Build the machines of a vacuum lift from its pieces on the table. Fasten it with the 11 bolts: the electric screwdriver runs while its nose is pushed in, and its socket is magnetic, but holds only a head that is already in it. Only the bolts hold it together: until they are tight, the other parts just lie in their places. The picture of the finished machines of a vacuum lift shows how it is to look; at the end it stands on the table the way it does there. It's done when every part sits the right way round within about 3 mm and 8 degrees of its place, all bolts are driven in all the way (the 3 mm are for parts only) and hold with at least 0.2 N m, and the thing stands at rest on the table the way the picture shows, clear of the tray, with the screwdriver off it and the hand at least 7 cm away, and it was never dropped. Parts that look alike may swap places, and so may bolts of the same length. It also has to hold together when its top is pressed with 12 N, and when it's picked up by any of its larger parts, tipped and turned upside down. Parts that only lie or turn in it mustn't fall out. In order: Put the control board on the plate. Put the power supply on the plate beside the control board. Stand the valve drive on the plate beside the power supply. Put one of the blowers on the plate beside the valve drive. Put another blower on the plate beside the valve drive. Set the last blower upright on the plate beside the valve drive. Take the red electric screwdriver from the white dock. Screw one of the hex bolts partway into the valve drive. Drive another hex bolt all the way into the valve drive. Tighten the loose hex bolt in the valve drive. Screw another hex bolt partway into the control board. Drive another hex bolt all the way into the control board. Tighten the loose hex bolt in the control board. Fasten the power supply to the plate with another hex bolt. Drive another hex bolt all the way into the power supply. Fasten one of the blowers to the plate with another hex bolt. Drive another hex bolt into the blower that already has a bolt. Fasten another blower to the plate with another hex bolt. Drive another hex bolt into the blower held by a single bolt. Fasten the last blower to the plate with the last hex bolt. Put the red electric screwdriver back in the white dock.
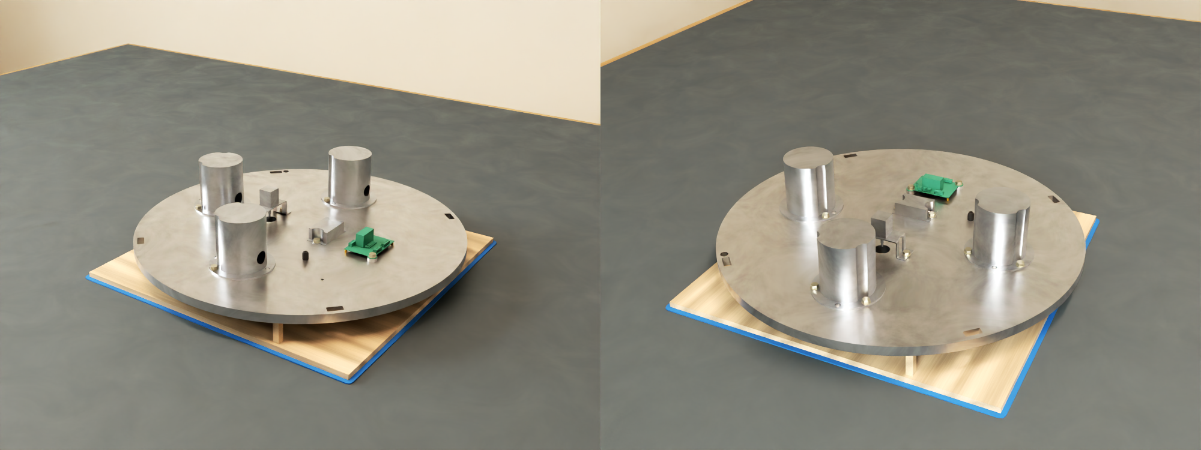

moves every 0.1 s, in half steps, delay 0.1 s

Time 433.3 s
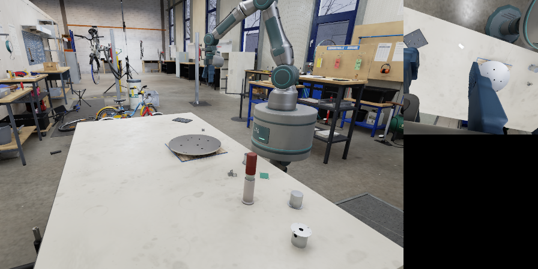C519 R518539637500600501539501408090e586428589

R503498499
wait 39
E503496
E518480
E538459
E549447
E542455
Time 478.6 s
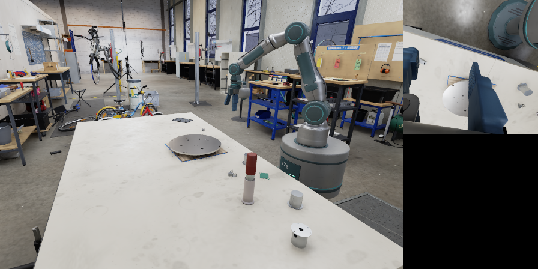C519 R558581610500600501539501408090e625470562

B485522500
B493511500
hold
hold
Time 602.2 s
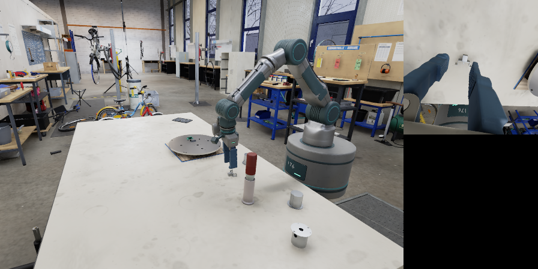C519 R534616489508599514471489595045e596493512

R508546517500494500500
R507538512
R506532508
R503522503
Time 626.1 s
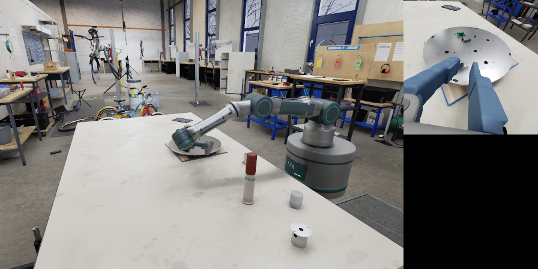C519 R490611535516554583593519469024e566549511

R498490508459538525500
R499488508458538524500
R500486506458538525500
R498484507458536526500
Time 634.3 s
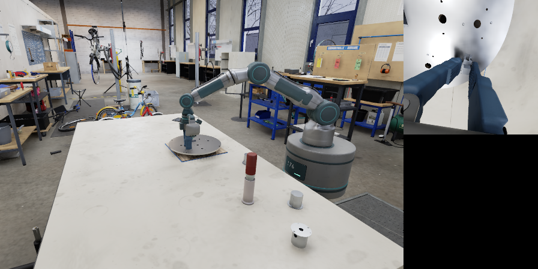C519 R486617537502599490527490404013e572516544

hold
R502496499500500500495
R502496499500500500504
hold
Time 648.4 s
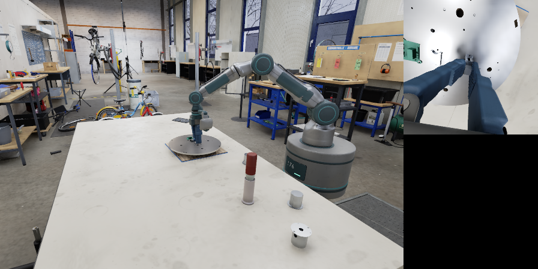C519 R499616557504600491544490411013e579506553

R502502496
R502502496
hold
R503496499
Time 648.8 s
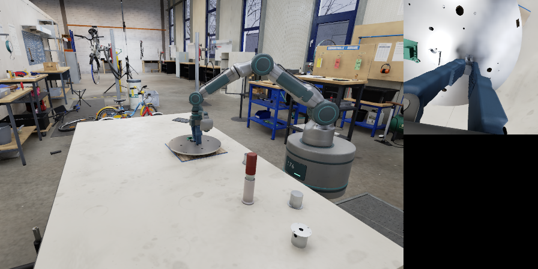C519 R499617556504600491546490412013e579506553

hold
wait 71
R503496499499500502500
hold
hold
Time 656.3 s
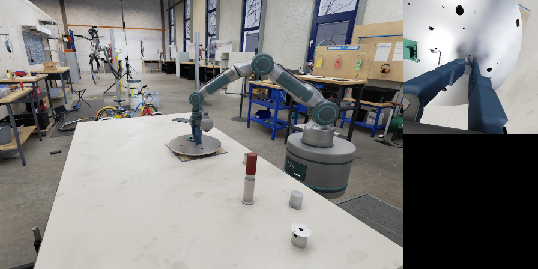C519 R499617556503599491546490412013e579506553

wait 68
R503496499503500499500
hold
R504496497502500501500
hold
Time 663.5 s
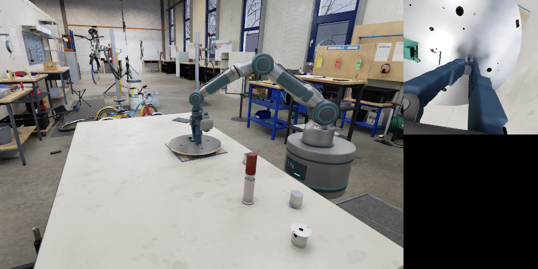C519 R499617557504600492546491411013e579506553

R503496499
hold
hold
R503498499500500500515
R503498499500500500506
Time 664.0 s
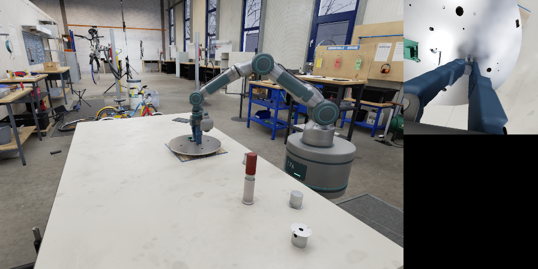C519 R499617556503600492546491411013e579506553

hold
hold
R503494499
R504488497
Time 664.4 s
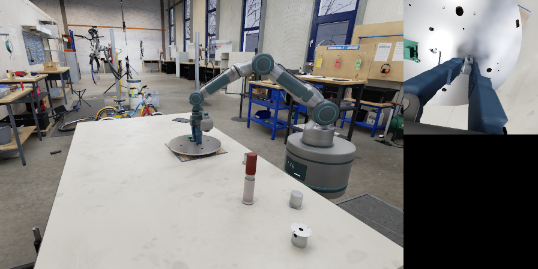C519 R499617556504600492546491411019e579506553

R505478496
R504458497
R502444501
R502446501
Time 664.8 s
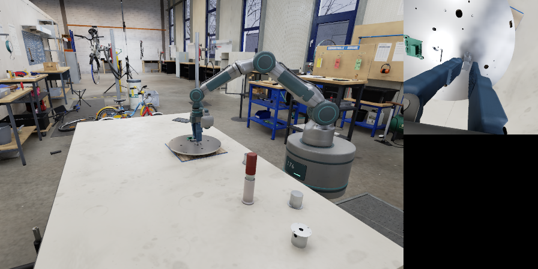C519 R499609556503600492546491411019e582502552

R503460499
R503478499
hold
hold
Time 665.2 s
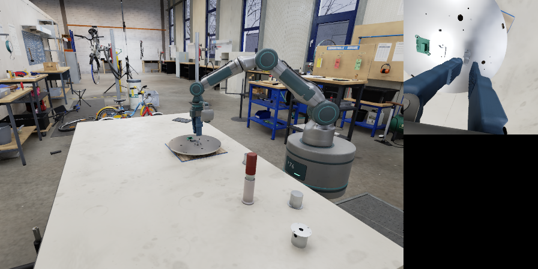C519 R499604556503600492546491411019e583500552

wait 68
R503496499500500500505
R501498503
R500500504498500499500
R503506504
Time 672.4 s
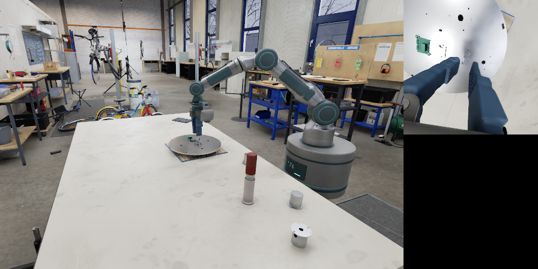C519 R499604557504600492546491411024e583501552

R504510500
R504508500
hold
hold
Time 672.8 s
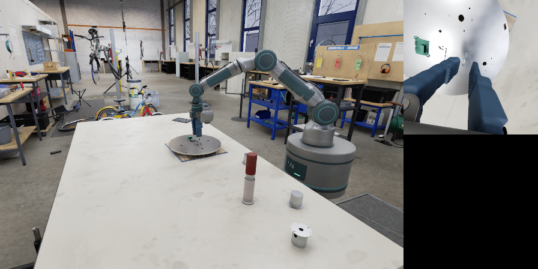C519 R499606557504599491546490412024e582502553

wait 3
R502506496
R504516493
R504526493
R503528495
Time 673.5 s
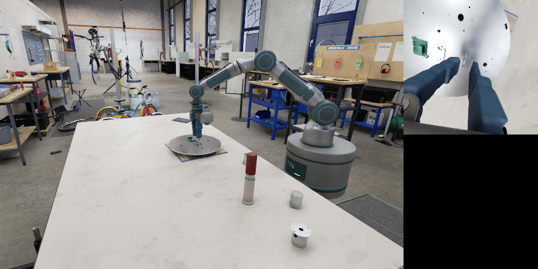C519 R499609557504599491545490412024e581503553

R503526495
R503522495
R504512497
hold
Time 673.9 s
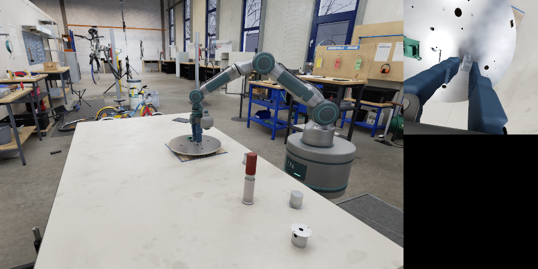C519 R499615556504599491546490412024e580505552

hold
hold
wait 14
R503500499
R500502500
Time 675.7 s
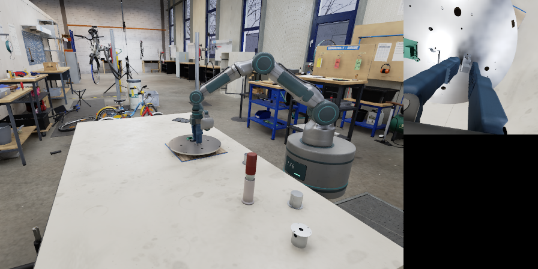C519 R499615556504600491546490412024e580505552

R500504500
R502504501
R502502501
R502500501499502502500
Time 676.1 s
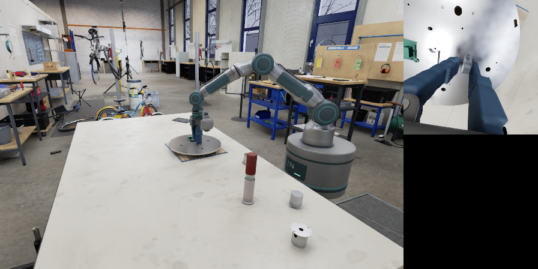C519 R499617556504599491546490412024e579506553

hold
hold
R501496498502500501485
hold
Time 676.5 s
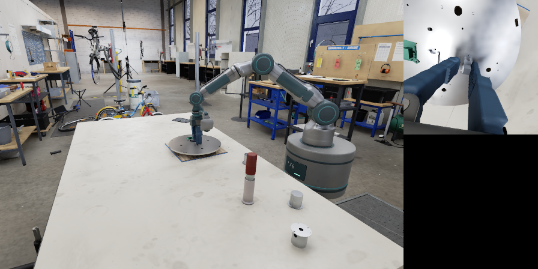C519 R499617556504599491545490411024e579506553

hold
hold
hold
R503498499500500500495
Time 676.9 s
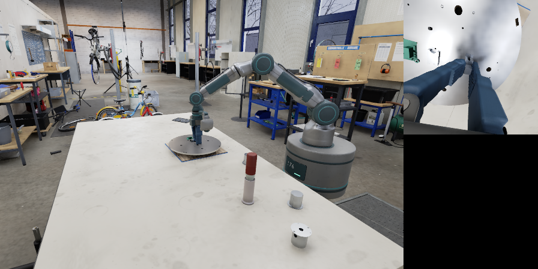C519 R499617556503600491545491411013e579506553

R504498497500500500504
hold
hold
R503498499
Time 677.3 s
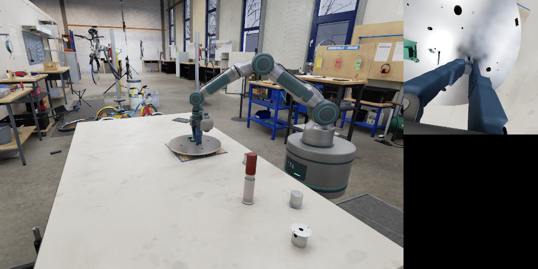C519 R499617556503600491545491411013e579506552

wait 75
R504498502
R504498502498500499500
hold
R502500501
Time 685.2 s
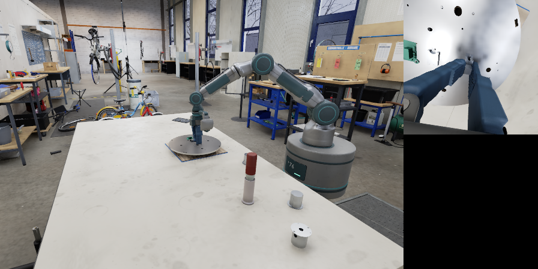C519 R499617556504599490545489411013e579506553

hold
R501500503501500498500
hold
hold
hold
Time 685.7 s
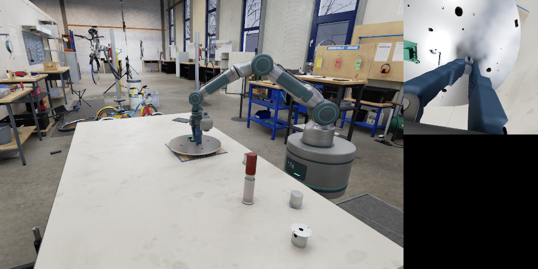C519 R499617557505599490545489411013e579507553

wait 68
R500498500
R500498500500502500500
R499498502
hold
hold
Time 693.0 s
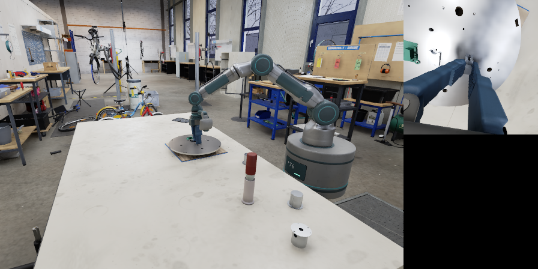C519 R499617557505599490544489411013e578507553

hold
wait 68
R503498499500500500514
R503498499500500500506
hold
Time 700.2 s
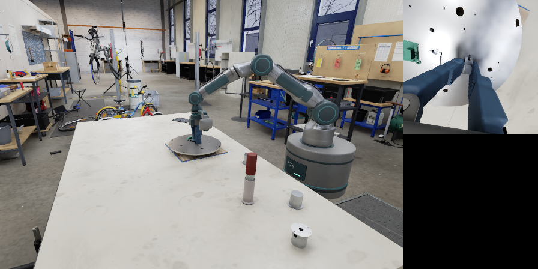C519 R498617557505599490544489411026e578507553

hold
R503494499
R504486497
R504474495
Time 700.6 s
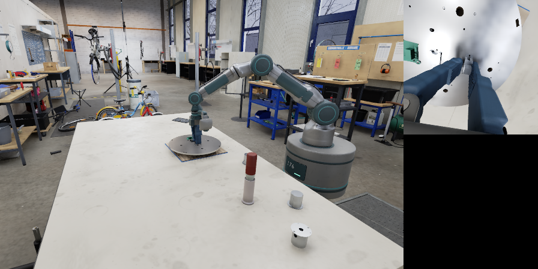C519 R499616557505599490544489411019e579507553

R503454495
R502444496
R501448498
R503464499
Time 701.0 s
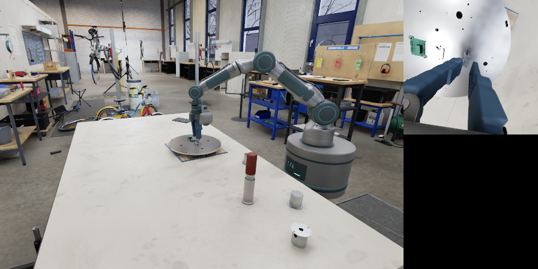C519 R499608556505599490544489411019e581503553

R503480499
hold
hold
hold
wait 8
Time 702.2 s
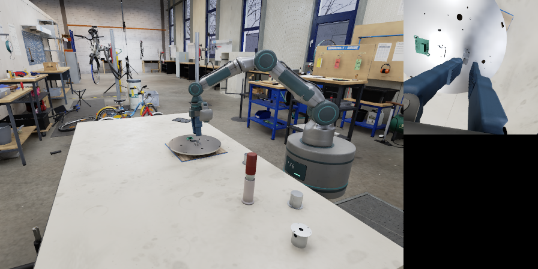C519 R499605556505599490544489411019e582502553

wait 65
R506496496500496500534
R518494491500488500500
R539494480501474503500
R565492465500458504500
R582490455501446506500
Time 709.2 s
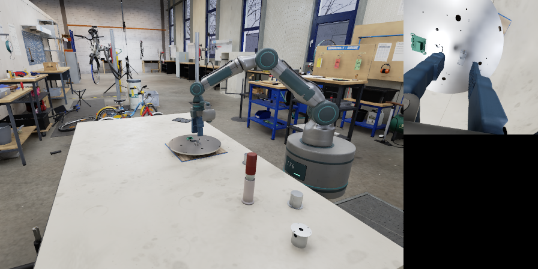C519 R502604554505599491552489416052e584499551

R588492453502442504500
R588494453502440504500
R589494456501440504500
R588494455501442502500
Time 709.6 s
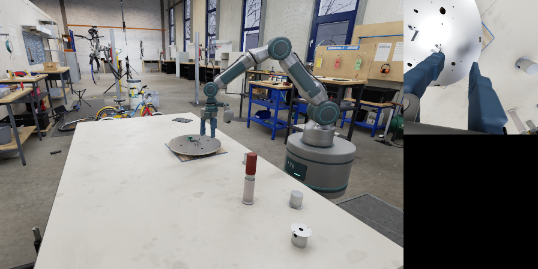C519 R520603545505600494583493445053e596486546

R587490455501442502500
R583490455501440504500
R585490455501440504500
R584494454500442502500
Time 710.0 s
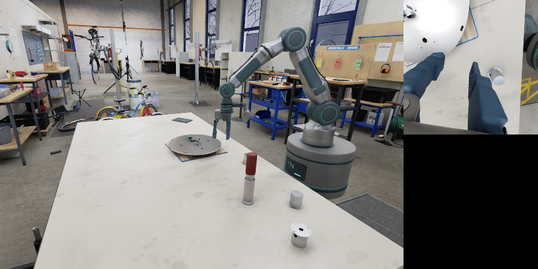C519 R538602535503600497599496486053e610477541

R585494456500442502500
R586492457502442504500
R588490458501442504500
R576496463501450503500
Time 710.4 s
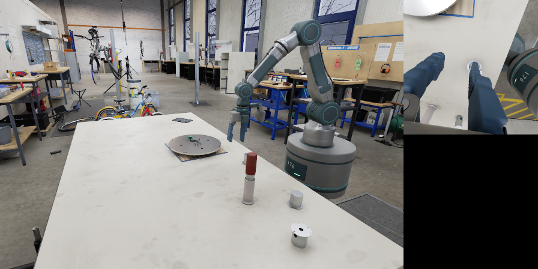C519 R556601525501600499595499530053e623471537

R548510475500468500500
R520518488498486499500
R507512497498496499500
hold
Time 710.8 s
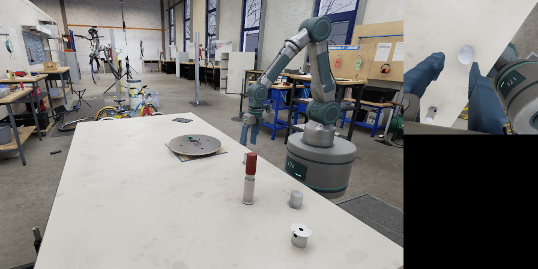C519 R567603520499600500584501554053e630468535

hold
hold
hold
hold
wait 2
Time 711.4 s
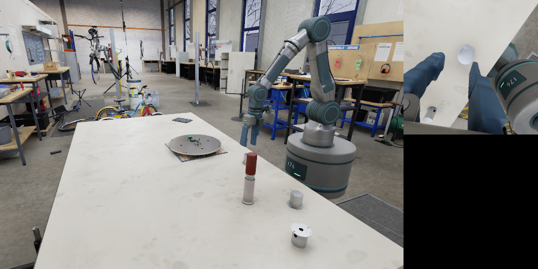C519 R567603520499600500584501554053e630468535

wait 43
R503508502
R505522503
R508536505
R510544506
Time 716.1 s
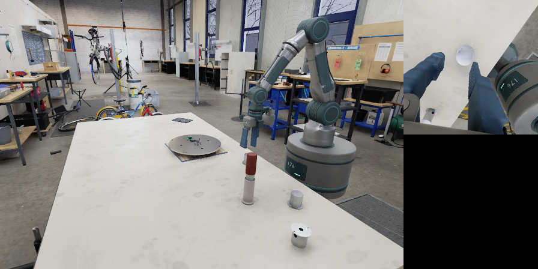C519 R567607520499600500584501554053e628469535

R508544505
R505536503
R503530502
R503530502
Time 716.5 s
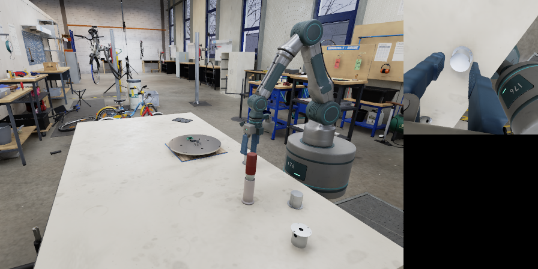C519 R569616521500600500584501554053e621472534

R502526501
R500518500500502500500
R502510501
R502502501
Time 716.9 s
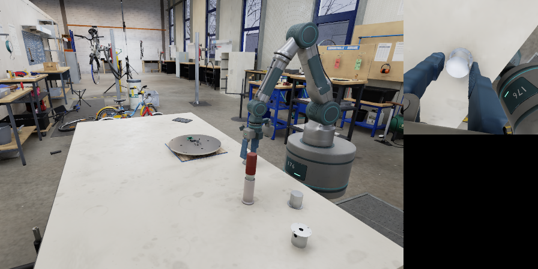C519 R569621521500600500585500553053e616474533

hold
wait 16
R500500500
R498502499
R498502499
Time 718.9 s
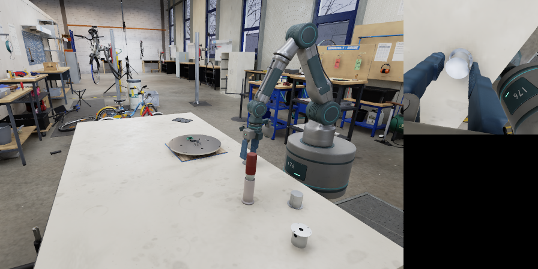C519 R568622521500600500585500553053e615475533

R498500499
R501498498502500501500
R503498499
hold
